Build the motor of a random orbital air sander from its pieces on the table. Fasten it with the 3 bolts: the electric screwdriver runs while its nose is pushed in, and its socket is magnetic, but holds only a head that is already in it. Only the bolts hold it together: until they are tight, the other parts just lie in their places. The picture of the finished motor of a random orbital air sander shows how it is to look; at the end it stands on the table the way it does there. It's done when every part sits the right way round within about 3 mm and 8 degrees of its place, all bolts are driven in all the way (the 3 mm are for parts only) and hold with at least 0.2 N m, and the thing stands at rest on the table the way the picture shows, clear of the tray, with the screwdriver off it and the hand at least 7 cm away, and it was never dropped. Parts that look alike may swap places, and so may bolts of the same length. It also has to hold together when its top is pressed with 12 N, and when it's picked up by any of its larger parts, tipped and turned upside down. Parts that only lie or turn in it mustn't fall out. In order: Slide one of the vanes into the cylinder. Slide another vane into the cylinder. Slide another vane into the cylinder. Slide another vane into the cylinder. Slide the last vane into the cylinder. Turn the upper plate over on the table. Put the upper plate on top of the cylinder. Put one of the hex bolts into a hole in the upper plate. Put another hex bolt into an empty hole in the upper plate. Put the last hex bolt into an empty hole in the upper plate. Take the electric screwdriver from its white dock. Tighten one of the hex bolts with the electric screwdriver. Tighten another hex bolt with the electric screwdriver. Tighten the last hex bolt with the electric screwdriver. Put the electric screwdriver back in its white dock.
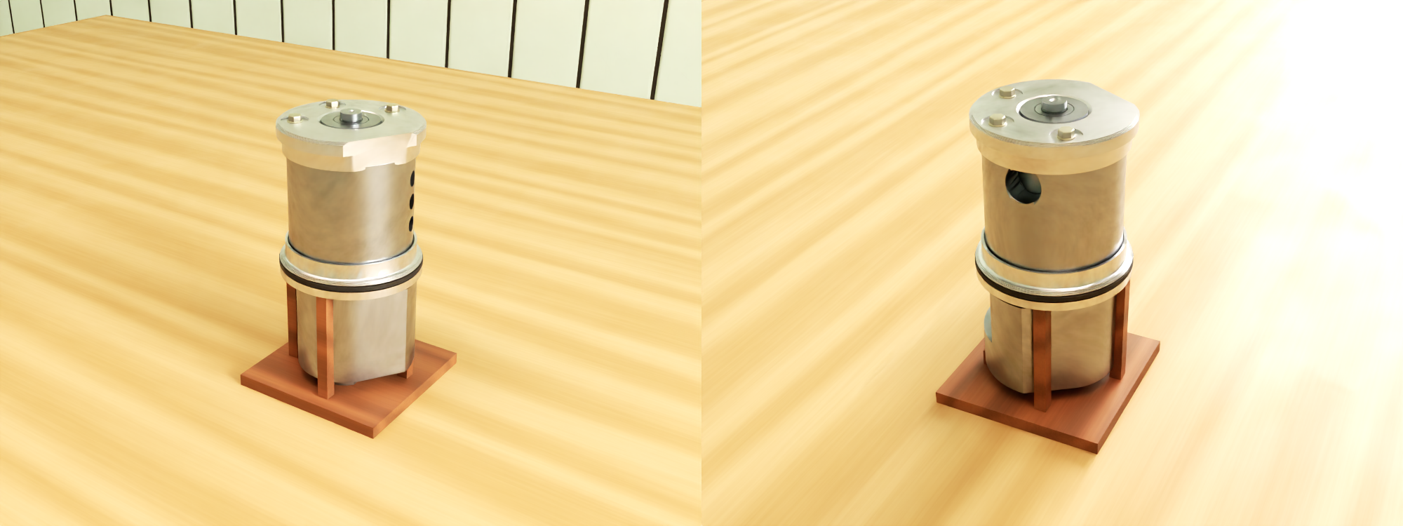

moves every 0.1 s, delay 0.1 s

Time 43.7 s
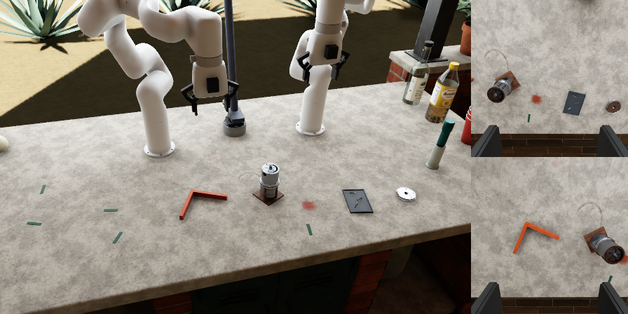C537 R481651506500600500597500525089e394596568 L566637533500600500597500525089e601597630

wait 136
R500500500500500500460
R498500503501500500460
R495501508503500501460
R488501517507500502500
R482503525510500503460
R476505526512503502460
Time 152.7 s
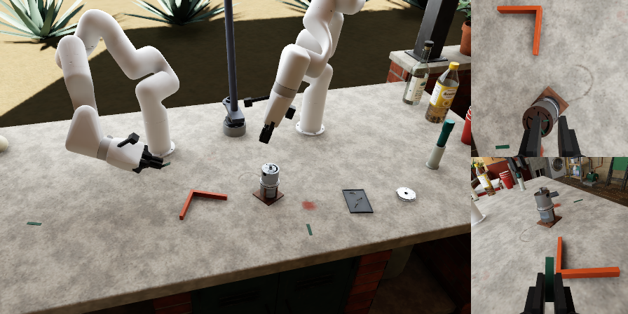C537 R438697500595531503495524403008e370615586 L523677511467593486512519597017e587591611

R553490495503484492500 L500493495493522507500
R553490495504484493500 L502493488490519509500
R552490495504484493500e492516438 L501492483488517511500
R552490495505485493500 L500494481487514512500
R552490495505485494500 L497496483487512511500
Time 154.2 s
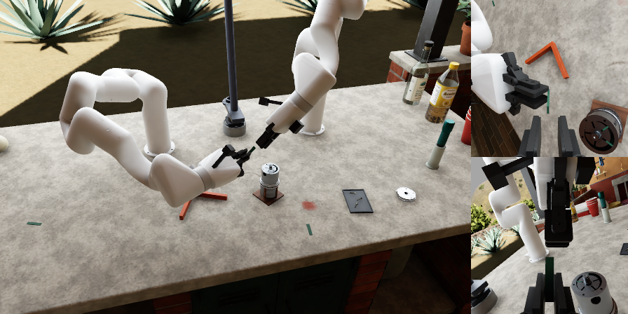C537 R507684495574497567563537432008e380642509 L521675499437575483545554571017e585591604

hold
hold
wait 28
L498501500
L496504499
L494506498501501500500
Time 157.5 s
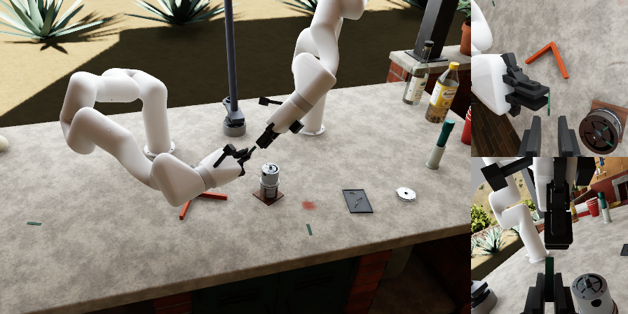C537 R508683495574497567563537432008e380642509 L521675499437575483545554571017e585591604

L494508498
L495507498
L496507499
L497503499
L498502500
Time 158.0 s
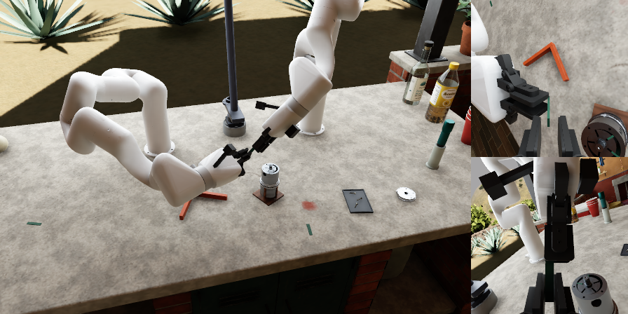C537 R508683495574497567563537432008e380642509 L518678498437576484546553571017e582591601

hold
hold
L500500499500500500483
hold
hold
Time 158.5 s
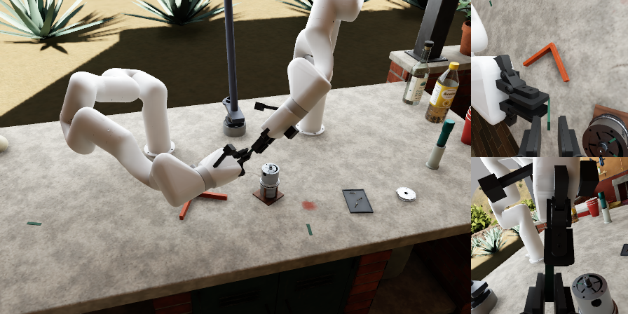C537 R508683495574497567563537432008e380642509 L518679498437576484546553571016e581591601

hold
hold
hold
hold
hold
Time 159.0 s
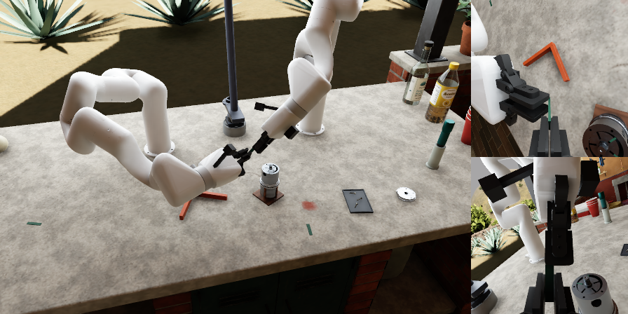C537 R508683495574497567563537432008e380642509 L518679498437576484546553571001e581591600

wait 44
R500500500500500500515
R500500500500500500508
hold
hold
hold
R498500498 L501499500
R494500496 L501498501
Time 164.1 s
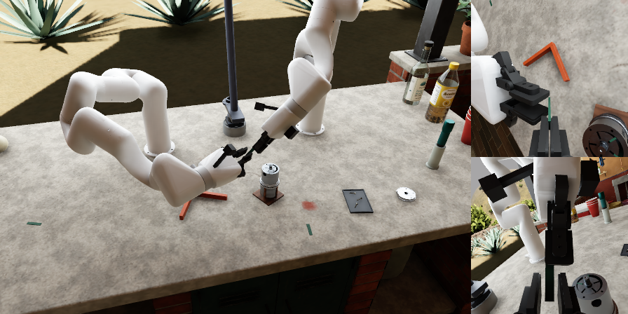C537 R508683495574497567563537432016e380642509 L518679498437576484546553571001e581591600

R486501491499501500500e496495505 L503497500
R478502489498501501500 L505497500501500498500
R468503487497502502500 L508496499503500494500
R459505488496502502500 L509496498506501490500
R452507490494503503500 L511499496508502485500
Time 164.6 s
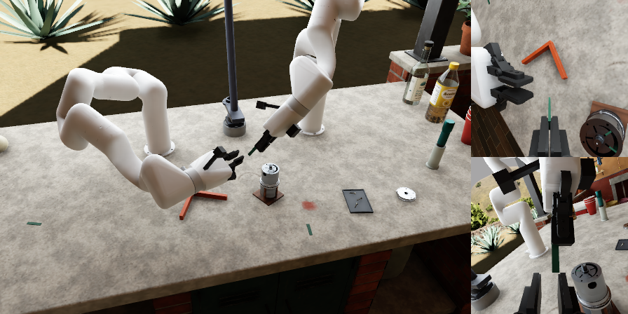C537 R499684491576500566561536430016e377640512 L520677498439578485547551572001e582591601

R449508494493504504500e481483530 L513501494510502481500
R448507495493504504500 L514501493509502479500
R446508495493504505500 L514503493509503477500
R447509494493504505500e488486530 L513504494508504477500
R447509494493504505500 L511504494508506476500
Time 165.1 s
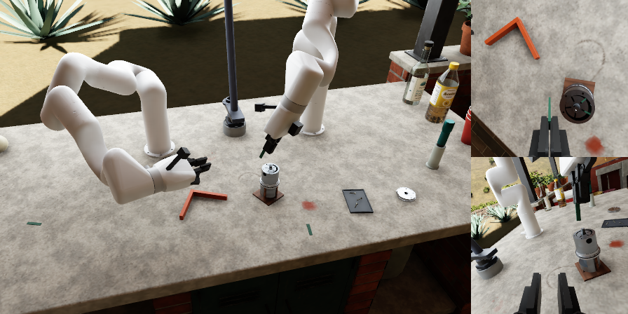C537 R472688486580512559553531421016e367632528 L527678495467594500561522576001e575592594

R446508493494504505500 L510505494508506477500
R444508491494505505500e494489526 L509508495507507477500
R447508492493505505500 L509510496505506481500
R445509491493505506500 L506510497504506485500
R446510492494505506500 L504509498503504490500
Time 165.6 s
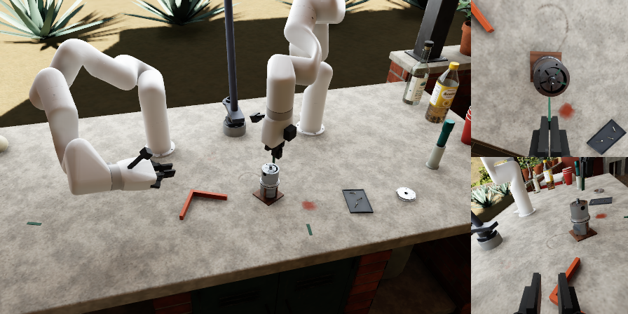C537 R444692483583526549543525413016e362626542 L532681492506599513571487570001e562598583

R447509493494505506500e499494515 L501508498501502495500
R445509493494505507500 L501505499
R448507493494505507500
R448508493495505507500 L500500500500500500500
R448507491495505507500e499499507
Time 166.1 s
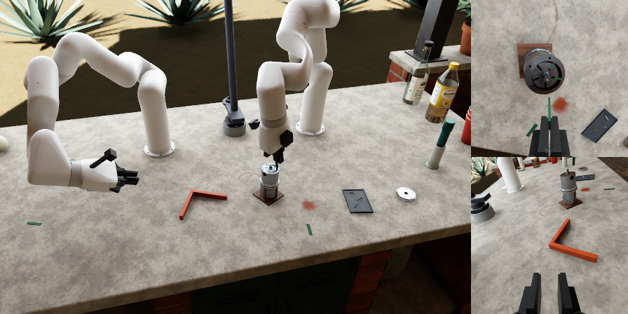C537 R416697479584541536531519407016e361624551 L533684492516598515571478567001e558600580

R449507492495505507500
R448509494495506507500
R449510496496506507500e498502506
R451508494495506508500
R450507494495506508500
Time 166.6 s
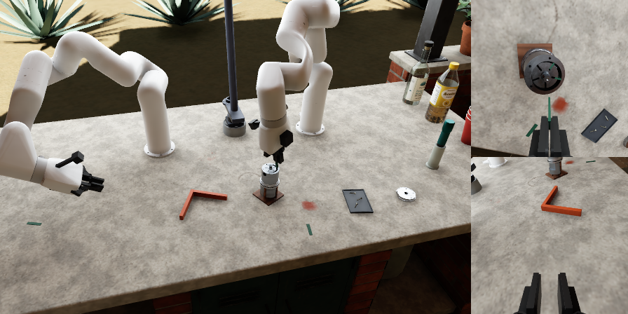C537 R389701475581553524519514403016e359625555 L533684492516598515571478567001e558600580

R447509495496507508500
R448509494496507508500e497505499
R450509493496506508500
R447510493496506509500
R447510494497507508500
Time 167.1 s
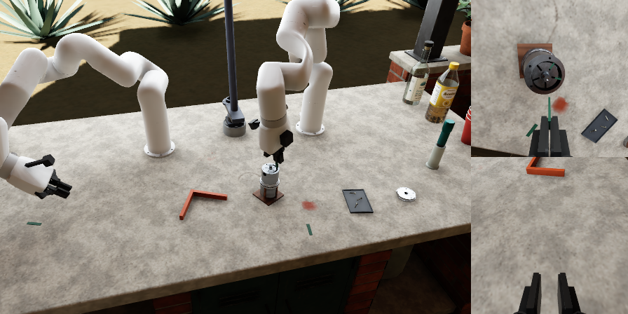C537 R362705472575566510506508400016e358627556 L533684492516598515571478567001e558600580

R449509493497507508500e496509494
R450509493497507509500
R454510494497506509500
R459513495498506507500
R470515495499505505500
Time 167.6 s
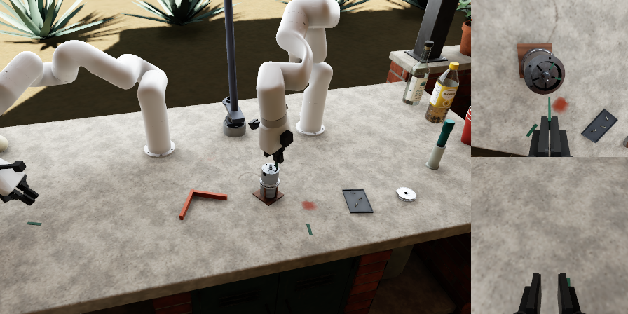C537 R336710468564576497493502400016e355633553 L533684492516598515571478567001e558600580

R480516496499503504500
R490514496
R496512498
R500506499
hold
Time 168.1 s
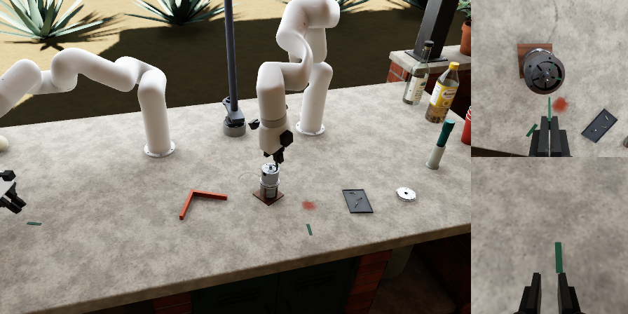C537 R326718467560580493489500401016e353639551 L533684492516598515571478567001e558600580

hold
hold
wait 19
L499501501
L498503502
L498505503
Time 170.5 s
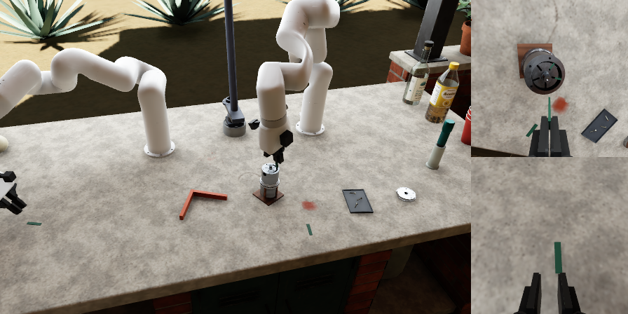C537 R326718466560580493489500401016e353639551 L533684492516598515571478567001e558600580

L498505503500500499500
L498505503e496500503
L497505503
L498506503
L499505502
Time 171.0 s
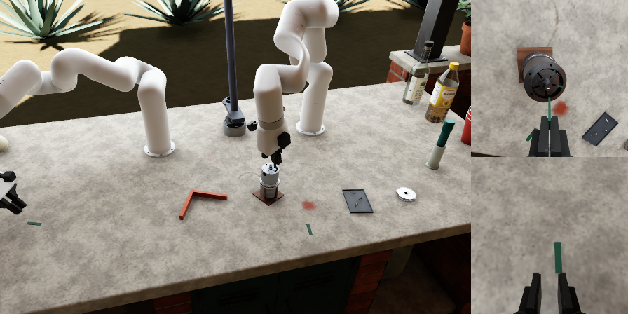C537 R326718466560580493489500401016e353639551 L532687493517597515571477566001e557600581

L498505502
L499505501
L500504501
L500503500
L500502499
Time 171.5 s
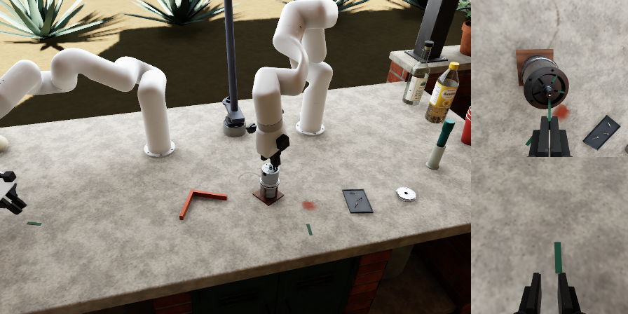C537 R326718466560580493489500401016e353639551 L532689494517597516571477567001e556600581

hold
L500501499
hold
L499501498
L499501498
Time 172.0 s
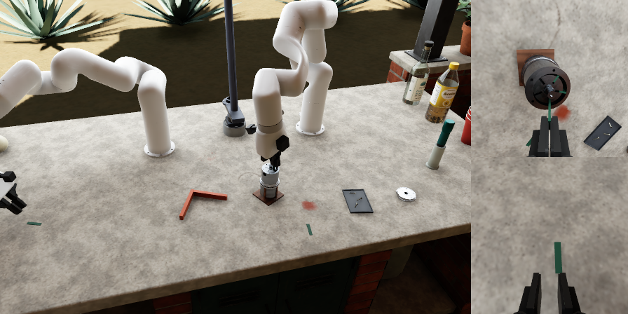C537 R326718466560580493489500401016e353639551 L531690494516597516571477567001e556601581

L499501499499500500500
L500501500498500502500
L500500501497500503500
L501500501496500504500
L501500502496500505500
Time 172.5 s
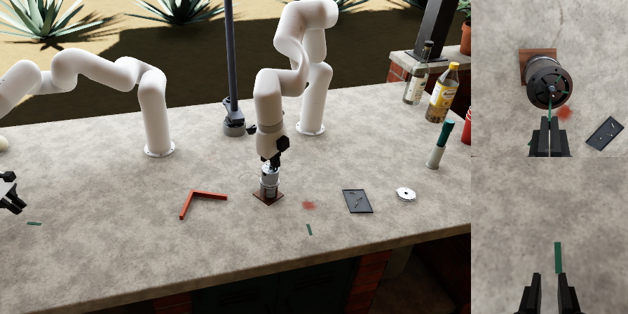C537 R326718466560580493489500401016e353639551 L531690493515598513571480567001e557600582

L502501502496500505500
L502501502496500505500
L502501503496500505500
L502501503496500505500
L502501503496500504500
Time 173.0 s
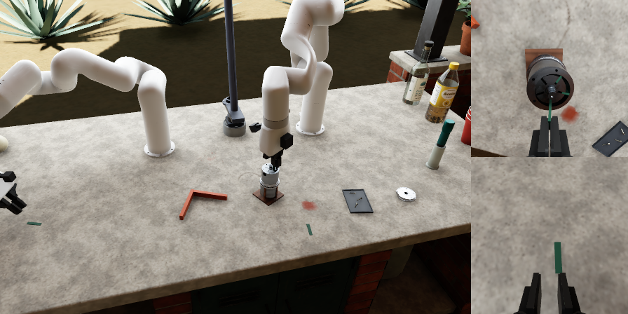C537 R326718466560580493489500401016e353639551 L532690494507600506573491568001e563596586

L502501502496500504500
L502502502497500503500
L502503501498500502500
L501502499
L501502499
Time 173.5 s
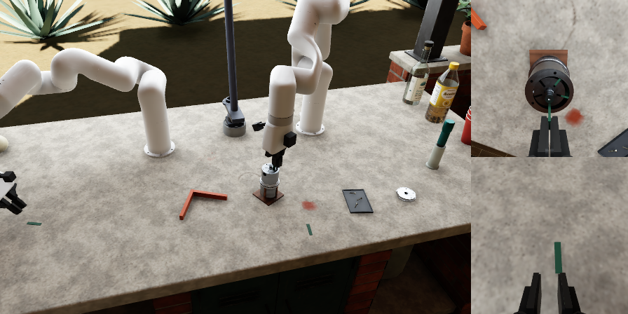C537 R326718466560580493489500401016e353639551 L533691496500600500573500568001e567594590

hold
hold
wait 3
L500501500
L500503499501500499500
L500507498
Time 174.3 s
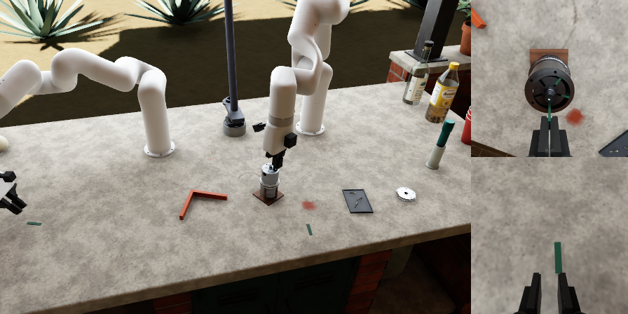C537 R326718466560580493489500401016e353639551 L533692495500600500573500568001e567594590

L500511499501500499500
L500512499
L500512500499500501500
L500510500
L500505500
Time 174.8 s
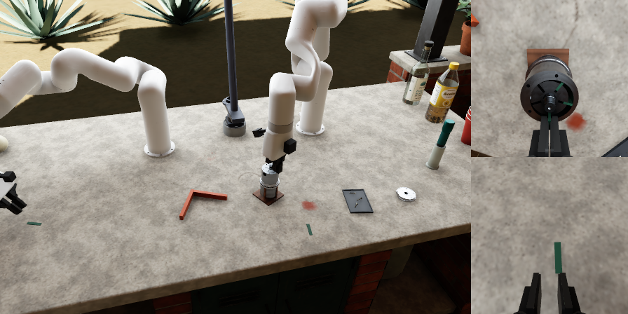C537 R326718466560580493489500401016e353639551 L534697495501600501573499568001e565595588

L500502500499500501514
L500500500499500500511
L500500500500500500500
hold
hold
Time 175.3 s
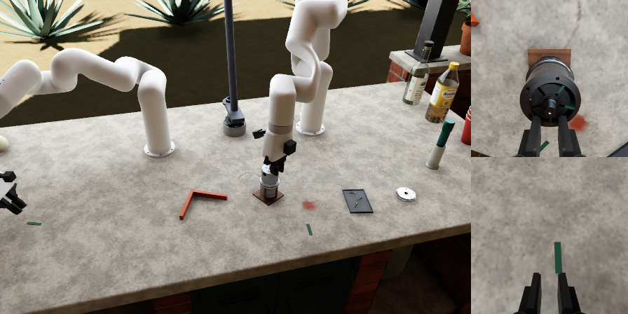C537 R326718466560580493489500401016e353639551 L533698495500600500573500568017e565595588

hold
L500498500
L500496500
L500491501
L500486501
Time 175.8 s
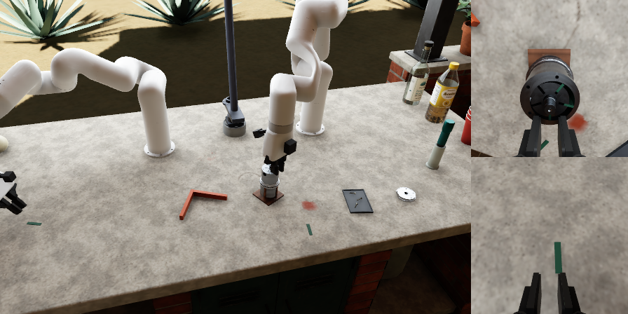C537 R326718466560580493489500401016e353639551 L534697495500600500573500568017e565595588

L500482501
L500482500
L501485500
L500491500
L500495499
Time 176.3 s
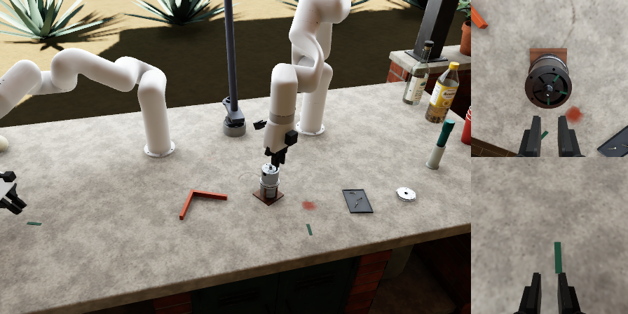C537 R326718466560580493489500401016e353639551 L534689495500600500573500568017e568594590

hold
hold
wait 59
R501501499
R504504498
R508508496e501498498
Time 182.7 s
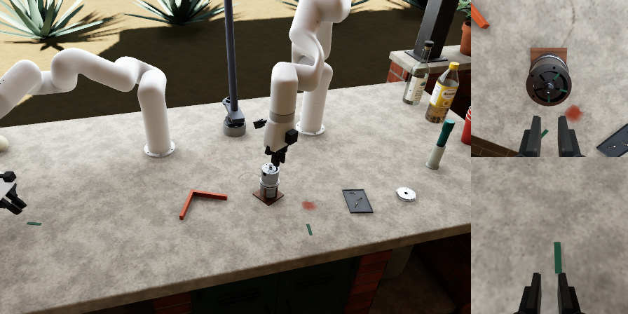C537 R327718466560580493489500401016e353639551 L534688495500600500573500568017e568594590

R512512493500499500500
R513513492
R512515493500498500500
R508512495
R504508497
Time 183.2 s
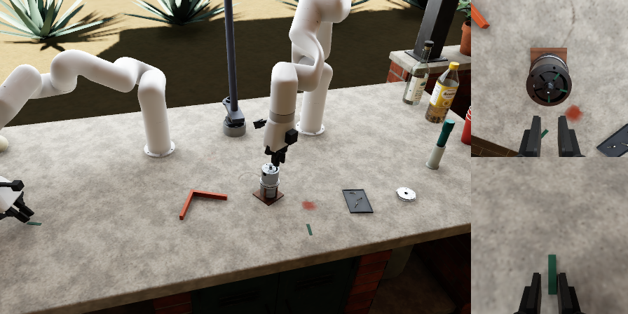C537 R332725463560580494491500400016e353640549 L534688495500600500573500568017e568594590

R501505499
R499504500
R500503499
R500502500
R500502500
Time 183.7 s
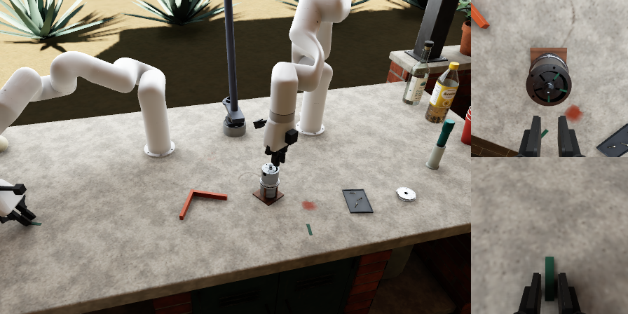C537 R333727462560580494491500400016e353641549 L534688495500600500573500568017e568594590

hold
hold
R499502500500500501483
hold
hold
hold
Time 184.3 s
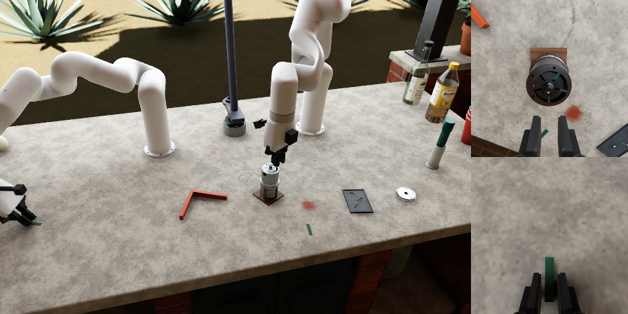C537 R333727462559580495491500400014e353641549 L534688495500600500573500568017e568594590

hold
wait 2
R500501500
R500499500
R500495499
R500490499
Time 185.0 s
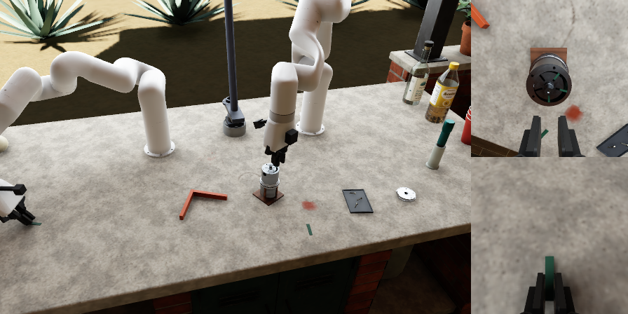C537 R333727462559580495491500400008e353641549 L534688495500600500573500568017e568594590

R500490499
hold
R500500501500500499500
R500500500
hold
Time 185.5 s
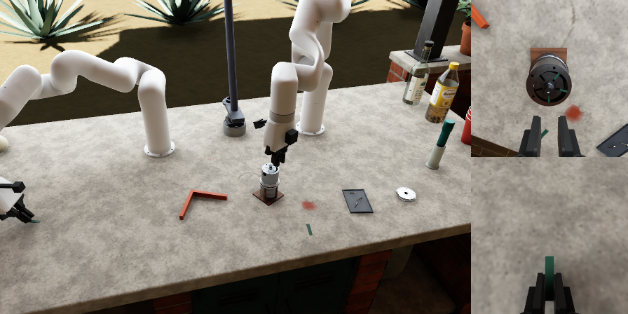C537 R333724462560580494491500400008e353640549 L534688495500600500573500568017e568594590

hold
hold
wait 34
R501496501 L500499500500498500500
R504491502 L499498500500495500500
R512483504501500498500 L497496499501490499500
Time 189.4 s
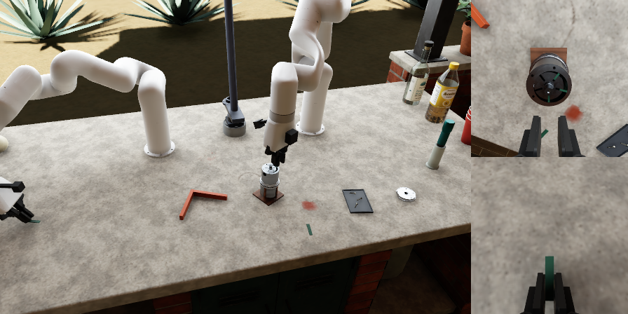C537 R333724462560580494491500400008e353640549 L534688495500600500572500569017e568594590

R523479506501499496500e506481509 L495495498501486499500
R534479509501498495500 L493495497502481498500
R540478513501498494500 L493495496503477498500
R546480516502498492500 L492496496503475498500
R548479514502498492500e510479517 L494495496503475499500
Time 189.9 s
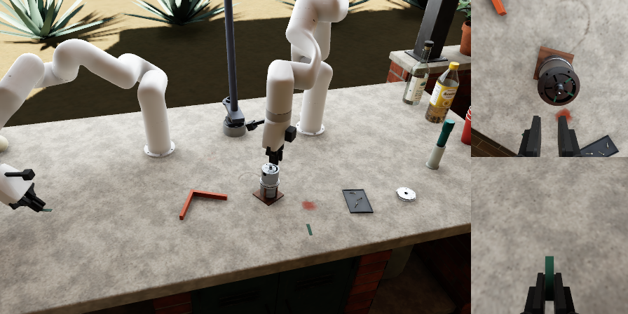C537 R346714467565576497493502400008e356631556 L531686494502600503550496587017e566595588

R549479514502498492500 L495495496503475499500e488505494
R550479514502498492500 L495495496503475499500
R549482514503499492500 L493495496503476500500
R552482514503499492500e512484513 L494494495503475500500
R550482513502499492500 L496495495503475500500
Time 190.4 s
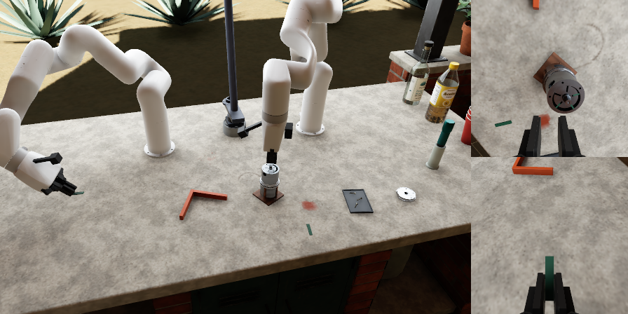C537 R372704474574567502496507400008e361620565 L528683492501600509507491599017e560598585

R549482513502498492500e512486511 L496497497503475500500
R549483512502498492500 L497496496503475501500
R550484511502499492500 L495496497503475501500
R548485512503499492500e510491510 L495495497503475502500
R547483512503499492500 L496495497503475502500
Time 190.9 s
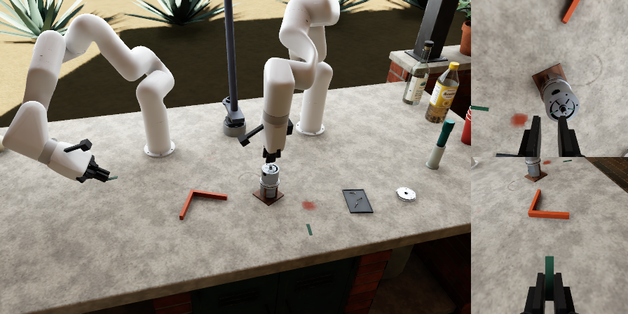C537 R400694481583555507500512401008e369612572 L525681490494599514458485590017e558600582

R549481512502499492500 L498495496503475502500
R547482512502499492500 L497495497503476502500
R549482513502499492500e508495510 L497496498503475502500
R549482514503499492500 L498496499503476503500
R547482513503500492500 L498495501505477503500
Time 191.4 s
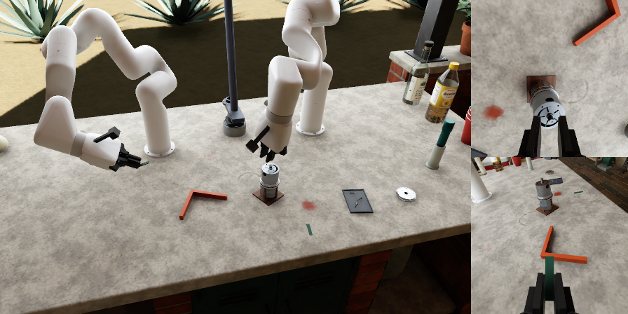C537 R423686487589544511504516401008e372609576 L524679488485598514427479565017e558600581

R546482511503500493500 L500495502507478504500e500500500
R547485511503499493500 L500494504509479506500
R551490511503498493500 L500495507510480507500
R553497509503497493500 L500495509510481508500
R554502506503497494500 L501495509509481509500
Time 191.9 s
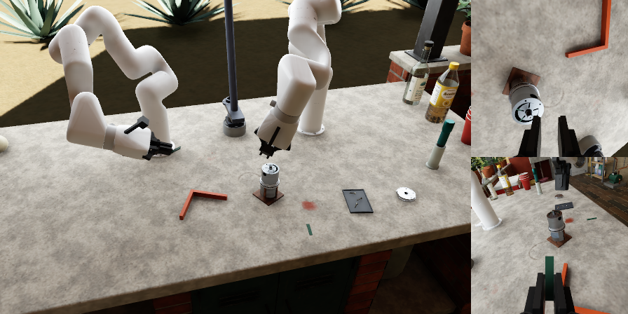C537 R448678494593532515509521403008e373610578 L523676490471594518410466528017e560599582

R554504503503496495500 L501495509509482509500
R557506502503496496500 L501496510508482510500
R557507501503496496500 L500495511507482511500
R554507501503496496500 L502495511505482511500
R552507501503497496500 L501495510504483511500
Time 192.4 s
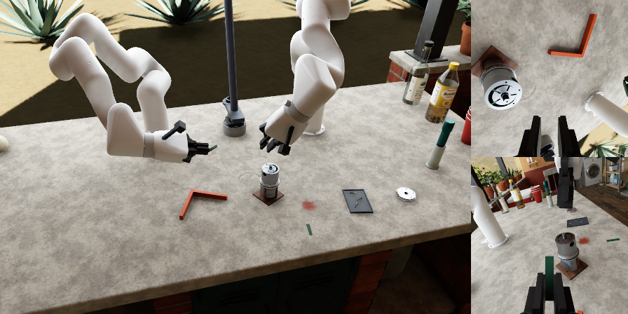C537 R477680496594522525519526405008e370611558 L524674495449584518414449492017e567595586

R553507500502497497500 L501495510504483512500
R546506500502498497500 L498496511502484512500
R538502500502498498500e513509464 L497498510501485510500
R524500499 L493502509501489508500
R516498501 L492504505500492506500
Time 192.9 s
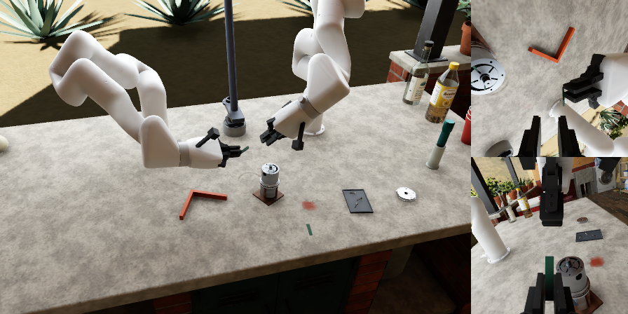C537 R503682497594515532527529408008e376618532 L523672501429570503434434464017e581592598

R506499498 L493505502
L493505501500498501500
R500500499 L496504500
L498502501500500500500
hold
